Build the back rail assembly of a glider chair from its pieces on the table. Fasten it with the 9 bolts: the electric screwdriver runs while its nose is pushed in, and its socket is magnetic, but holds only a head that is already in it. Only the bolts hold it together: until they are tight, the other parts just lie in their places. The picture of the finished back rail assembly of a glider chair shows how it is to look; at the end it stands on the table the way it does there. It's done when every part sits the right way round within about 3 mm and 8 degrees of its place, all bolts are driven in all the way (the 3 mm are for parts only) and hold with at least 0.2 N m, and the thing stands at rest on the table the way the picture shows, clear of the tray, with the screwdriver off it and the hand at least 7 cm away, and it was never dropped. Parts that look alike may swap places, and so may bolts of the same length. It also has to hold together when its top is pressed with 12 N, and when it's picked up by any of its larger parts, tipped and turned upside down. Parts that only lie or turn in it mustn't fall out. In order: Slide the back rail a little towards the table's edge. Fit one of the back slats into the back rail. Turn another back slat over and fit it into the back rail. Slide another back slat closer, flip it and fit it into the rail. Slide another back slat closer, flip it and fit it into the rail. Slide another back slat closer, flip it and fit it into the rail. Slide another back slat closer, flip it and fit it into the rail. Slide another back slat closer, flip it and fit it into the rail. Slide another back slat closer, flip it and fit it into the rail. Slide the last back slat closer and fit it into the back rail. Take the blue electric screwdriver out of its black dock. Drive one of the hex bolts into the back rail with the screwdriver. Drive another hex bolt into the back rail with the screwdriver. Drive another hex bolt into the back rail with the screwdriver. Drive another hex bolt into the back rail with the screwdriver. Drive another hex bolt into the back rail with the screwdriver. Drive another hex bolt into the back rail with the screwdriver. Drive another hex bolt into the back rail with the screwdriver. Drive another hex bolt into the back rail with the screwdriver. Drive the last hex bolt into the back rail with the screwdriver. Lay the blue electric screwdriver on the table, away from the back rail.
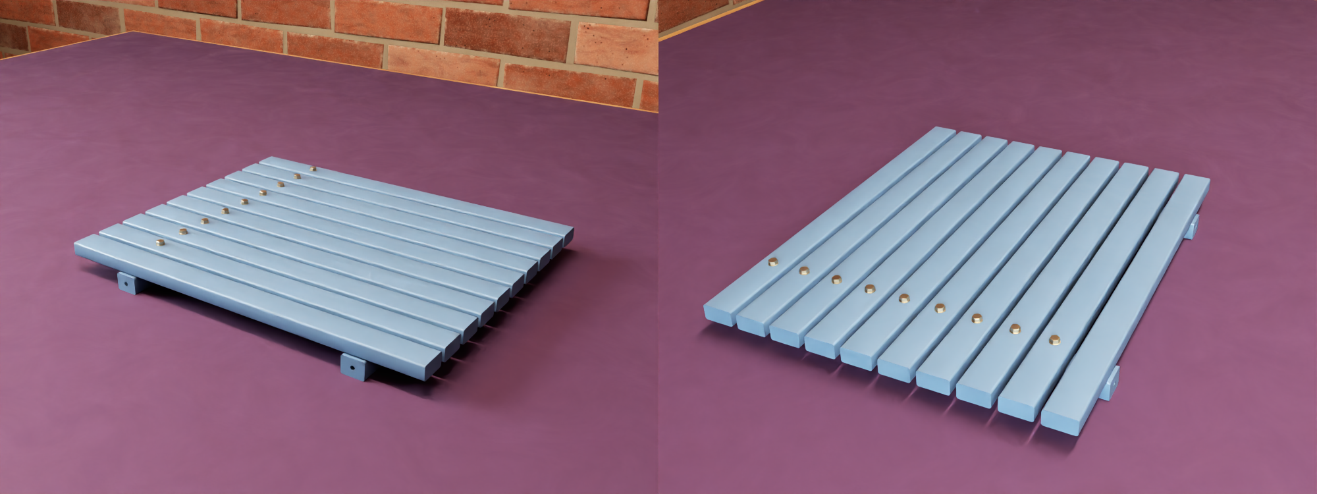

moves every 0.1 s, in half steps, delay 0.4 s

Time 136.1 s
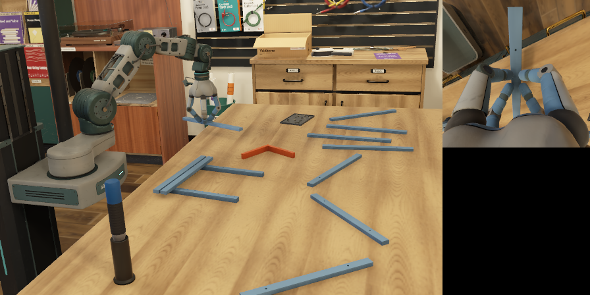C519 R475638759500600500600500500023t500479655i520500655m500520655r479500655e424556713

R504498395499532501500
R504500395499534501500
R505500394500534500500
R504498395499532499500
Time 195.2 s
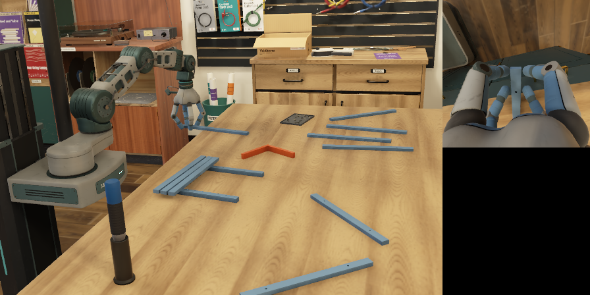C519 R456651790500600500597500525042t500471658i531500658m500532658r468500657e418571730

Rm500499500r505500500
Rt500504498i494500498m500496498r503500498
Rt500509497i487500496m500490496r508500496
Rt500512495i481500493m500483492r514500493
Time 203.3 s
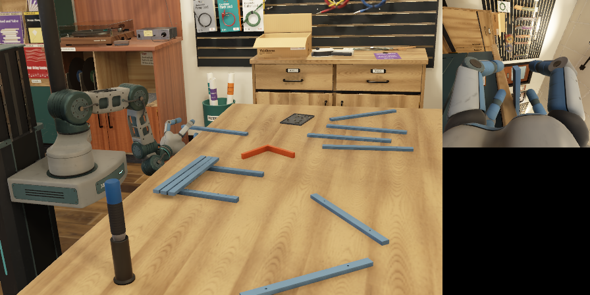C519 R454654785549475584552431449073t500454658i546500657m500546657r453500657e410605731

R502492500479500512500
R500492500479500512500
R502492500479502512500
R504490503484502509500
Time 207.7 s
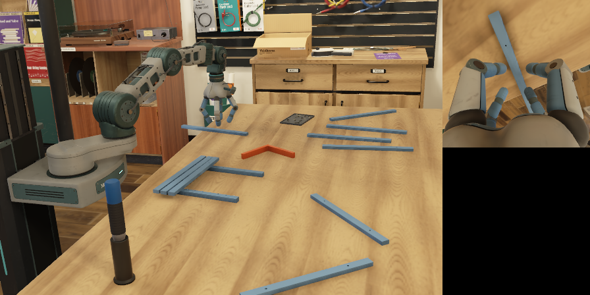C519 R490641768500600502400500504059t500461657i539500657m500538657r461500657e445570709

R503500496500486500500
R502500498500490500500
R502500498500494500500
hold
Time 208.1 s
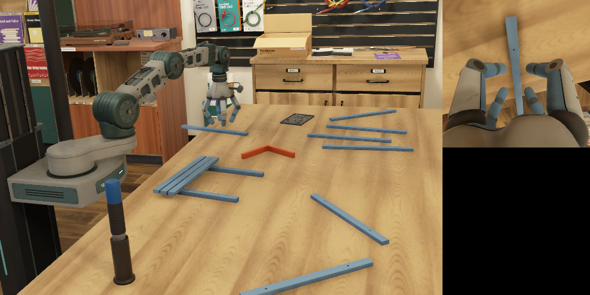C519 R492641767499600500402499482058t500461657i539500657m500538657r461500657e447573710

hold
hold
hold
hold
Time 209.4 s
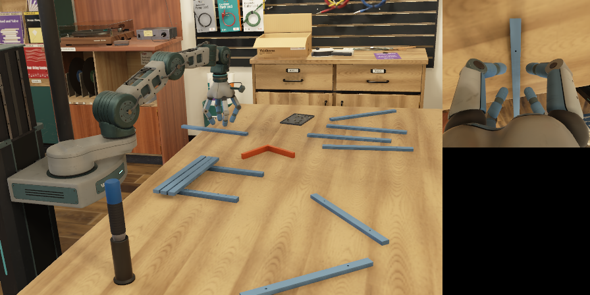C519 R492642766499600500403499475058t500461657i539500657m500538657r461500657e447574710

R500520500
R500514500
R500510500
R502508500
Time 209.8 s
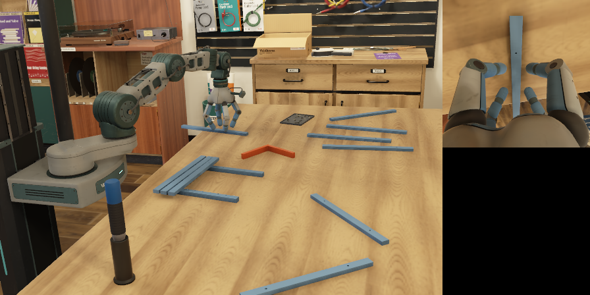C519 R492648766499600500403499475058t500461657i539500657m500538657r461500657e448576710

hold
R500502500
Ri499500500
hold
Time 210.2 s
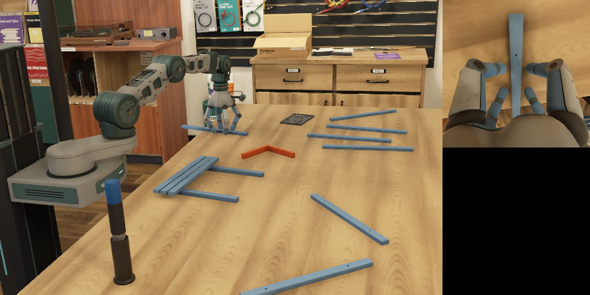C519 R492651766499600500403499475058t500461657i539500657m500538657r461500657e448577710

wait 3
R500498500t500501501
R500494500r500500501
hold
hold
Rt500504499i498500500m500499500r503500499
Rt500507499i495500500m500496500r507500499
hold
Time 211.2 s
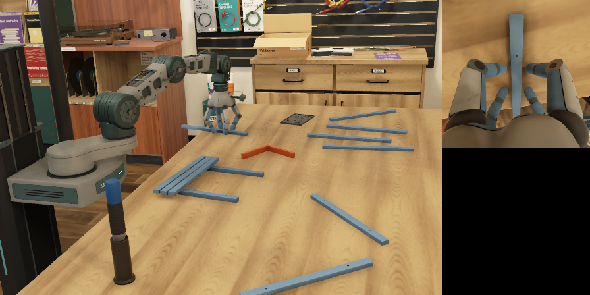C519 R492650766499600500403499475058t500462658i538500657m500538657r461500657e448577710

Rt500505500i495500500m500496500r505500500
Rt500504500i495500500m500496500r504500500
Rt500504500m500496500r504500500
Rt500505500i496500500m500496500r504500500
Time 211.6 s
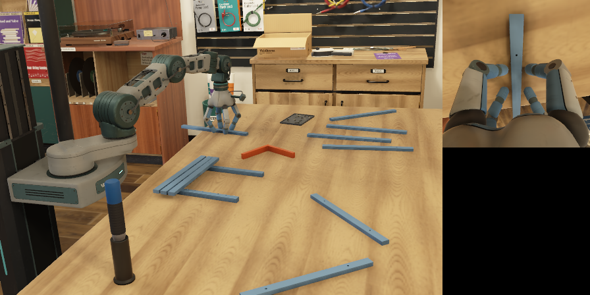C519 R492650766499600500403499475051t500467657i536500657m500536657r465500657e448577710

Rt500504500i496500500m500496500r504500500
Rt500504500i496500500m500496500r504500500
Rt500505500i496500500m500496500r504500500
Rt500499500i495500500m500496500r501500500
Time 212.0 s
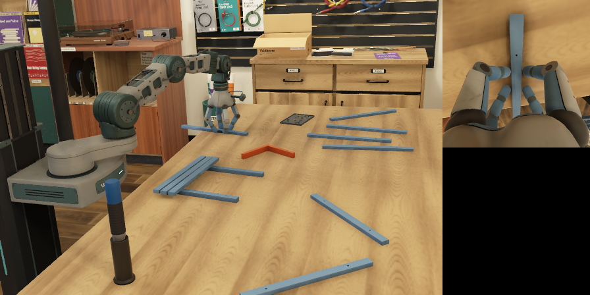C519 R492650766499600500403499475041t500472657i531500657m500532657r470500657e448577710

Rt500499500i501500500m500496500r498500500
Ri501500500m500496501
Rt500505499i494500498m500497499r505500499
Rt500510496i486500494m500490495r513500495
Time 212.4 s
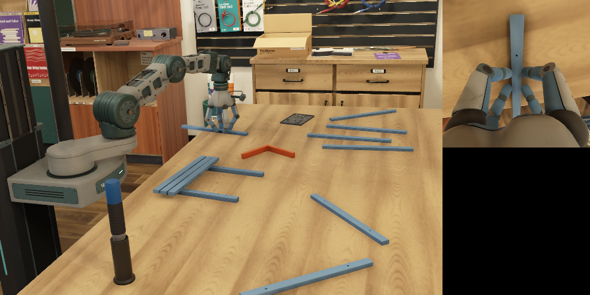C519 R493650766499600500403499475033t500476658i527500658m500528657r474500657e448577710

Rt500514494i480500491m500484491r519500492
Rt500509496i488500495m500489494r511500495
Rt500503499i494500498m500496498r504500498
Ri493500497m500495498r505500498
Rt500504499i492500497m500494498r506500498
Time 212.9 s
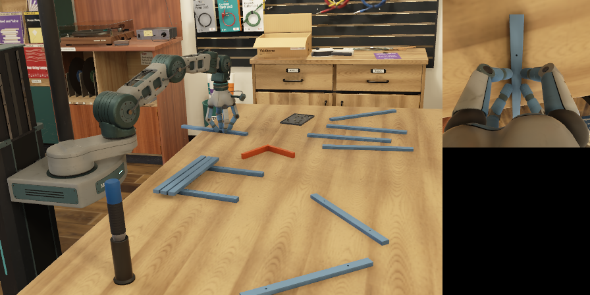C519 R493650766499600500403499475027t500478657i523500656m500524656r478500656e448577710

Rt500505498i491500496m500492497r508500497
Rt500506497i489500495m500491496r509500496
Rt500507497i488500495m500490496r510500496
Ri487500494m500489495r511500495
Rt500508496i486500493m500488494r512500494
hold
R500502500
R500496500
R500488500
R500476500
R498464498
R498456498
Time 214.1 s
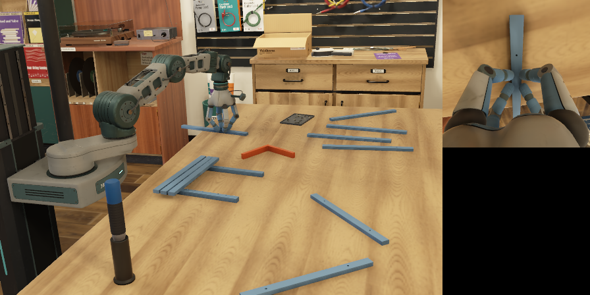C519 R493650766499600500403499475022t500480656i521500656m500521655r480500655e448577710

R500456492500508500500
R500464480500522500500
R499476465500536500500
R497488453500550500500
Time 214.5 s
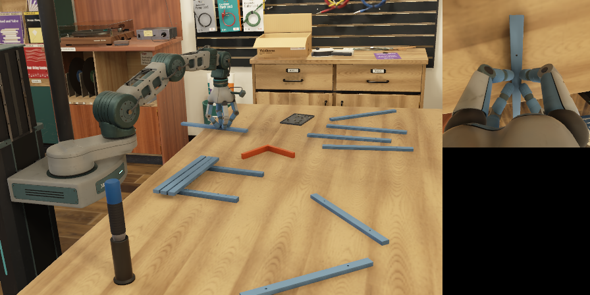C519 R493645766500600500403500475022t500480656i521500656m500521655r480500655e448575710

R495496444500562502500
R493500440500568502500
R494500438500568502500
R494498436500570500500
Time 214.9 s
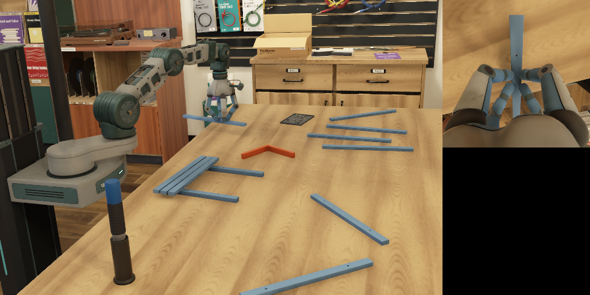C519 R492638762500600500401500489022t500480656i521500656m500521655r480500655e447569706

R497498434500570500500
R496498436500570502500
R496498436500570502500
R496498436500570502500
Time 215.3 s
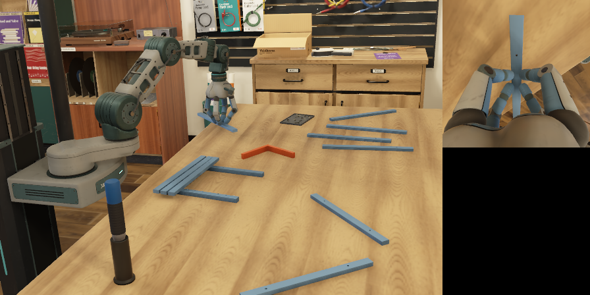C519 R491638750500600500407500536022t500480656i521500656m500521655r480500655e446558696

R494498436500570502500
R496498436500570502500
R496498436498570500500
R496498438498570500500
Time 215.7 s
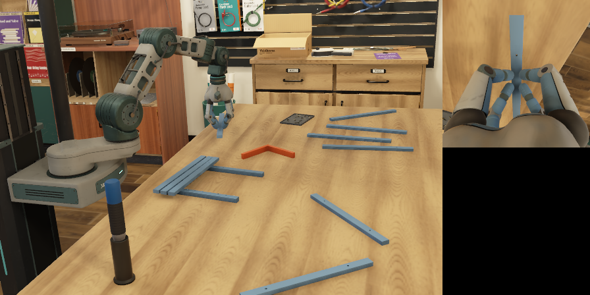C519 R491638737500600500437500577022t500480656i521500656m500521655r480500655e444550686

R496500438500570500500
R494500436500570502500
R494500436500570502500
R496498438500570500500
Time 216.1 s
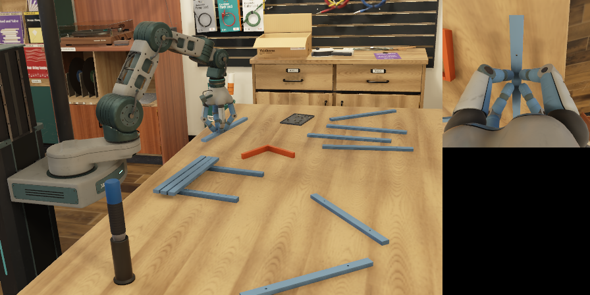C519 R490637723500600500483500599022t500480656i521500656m500521655r480500655e441545677

R496498436500570500500
R496498436500570500500
R496498436500570500500
R496498436500570502500
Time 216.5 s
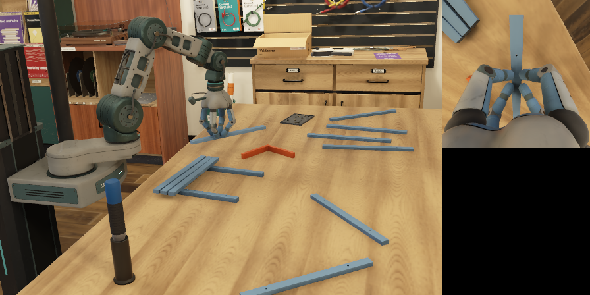C519 R488638710500600500534500594022t500480656i521500656m500521655r480500655e438540669

R494500436500570502500
R496500436500570500500
R496500438500570500500
R496498438500570500500
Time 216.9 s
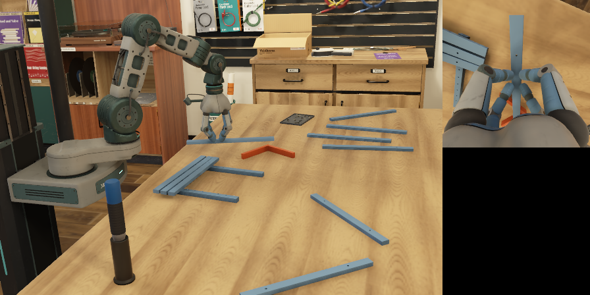C519 R488637697501600500576499564022t500480656i521500656m500521655r480500655e435537662

R496500436498570500500
R494500436498570502500
R494500436500570502500
R496498436500570500500
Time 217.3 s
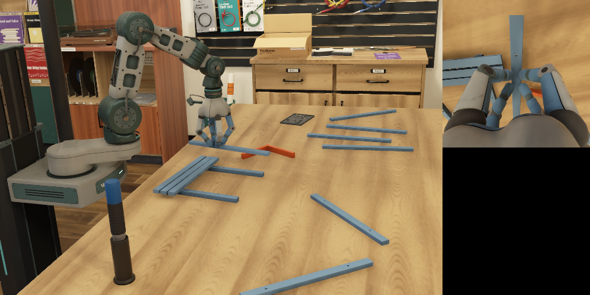C519 R487637683500600501598500518022t500480656i521500656m500521655r480500655e431535656

R496498438498570500500
R495500440498568500500
R495500442500564500500
R496500446500558500500
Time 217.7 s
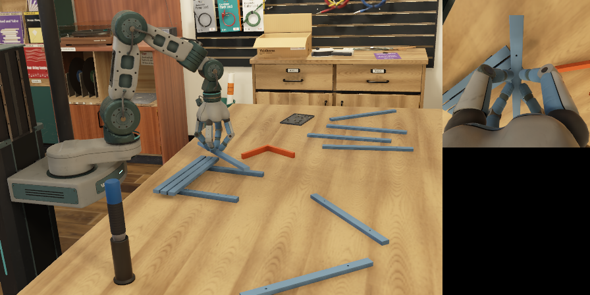C519 R486638670500600500594500467022t500480656i521500656m500521655r480500655e428534651

R497500455498550500500
R497500463498540500500
R498502471500530500500
R498508479500522500500
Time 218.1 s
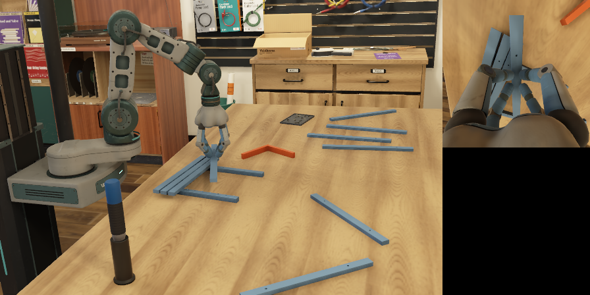C519 R485638657500600500567500425022t500480656i521500656m500521655r480500655e425533648

R500512488498514500500
R501512496498506500500
R500510498500502500500
R500508500
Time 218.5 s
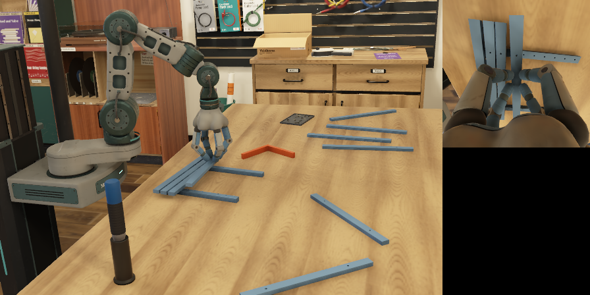C519 R484638649500600500541500409022t500480656i521500656m500521655r480500655e424533646

R500504500
hold
hold
hold
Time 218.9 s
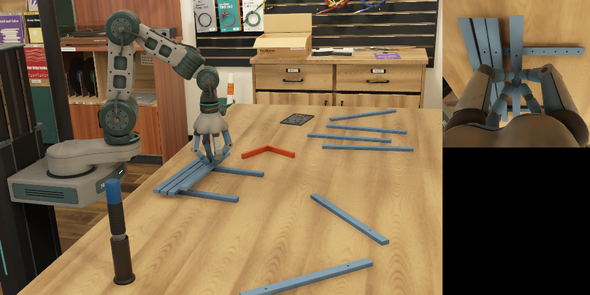C519 R484640647500600499534499406022t500480656i521500656m500521655r480500655e425533646

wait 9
R496502499502502502500
R494502501505502505500
R494502501507500505500
R493502503505500505500
R491502502505500507500
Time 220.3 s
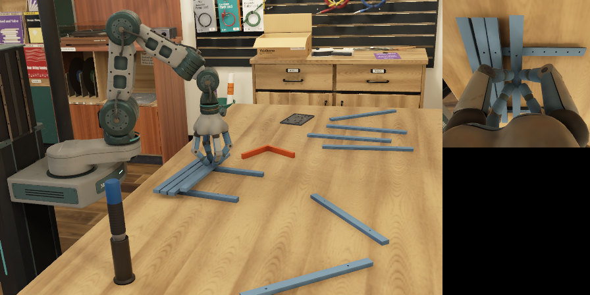C519 R484641647500600499534499406022t500480656i521500656m500521655r480500655e426533646

R493502503505500507500
R496502501505502505500
R495502503506502503500
R496504501504500503500
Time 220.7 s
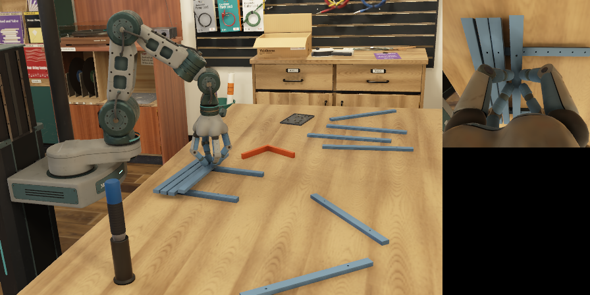C519 R483642647497600503533504406022t500480656i521500656m500521655r480500655e427534645

R496506499
R498506500
R500504502
R502502500
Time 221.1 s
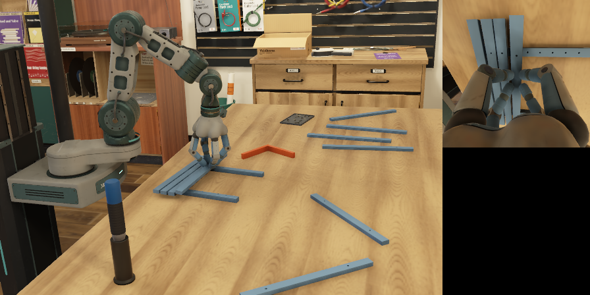C519 R482642648493600507532509406022t500480656i521500656m500521655r480500655e428534643

hold
R500500500
hold
hold
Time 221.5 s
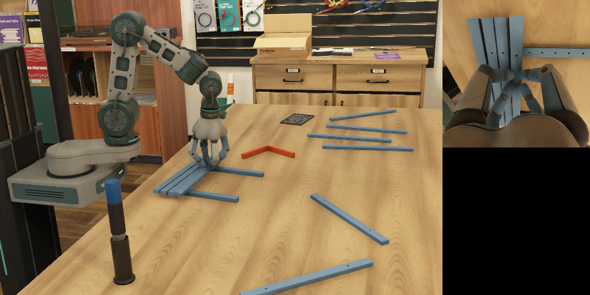C519 R481643648492599507533510406022t500480656i521500656m500521655r480500655e429534643

Rt500507497i488500495m500490495r510500495
R498500500t500505498i491500496m500492497r508500497
R498502500t500504498i492500496m500494497r506500497
Rt500503499i494500497m500495498r505500498
R500502500i494500498m500496498r504500498
R500502500i495500498r503500498
Rt500502499m500497498
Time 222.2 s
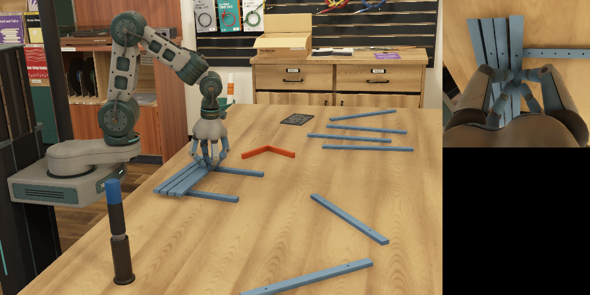C519 R481644648492599507533510406022t500480656i521500656m500521655r480500655e430534643

Ri496500498m500497499r503500499
hold
Rm500498499r502500499
hold
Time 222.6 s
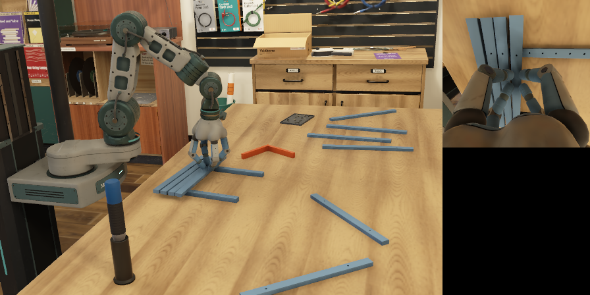C519 R481644648492599507533510406022t500480656i521500656m500521655r480500655e430534643

hold
hold
hold
hold
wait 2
